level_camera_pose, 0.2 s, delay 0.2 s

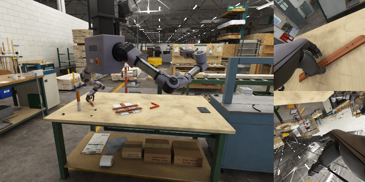R 427 3 1266, 38 -40 84, -82 27 50, 96, tips 15 -12 123, 26 105 124, 5 106 125, -16 106 122, -40 102 103. L -569 591 1762, 0 100 0, 89 0 46, 38, tips 15 -20 125, 23 -73 125, 5 -74 125, -11 -40 66, -27 -38 60. Base. Camera 1384, 0 26 97, 100 0 0
R607501567538460584418527550096t500500500i500500500m500500500r500500500l500500500 L358648691500600500589500546038t500500500i500500500m500500500r500500500l500500500 B500500500

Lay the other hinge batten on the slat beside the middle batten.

L358652691500600500589500546038t500499499
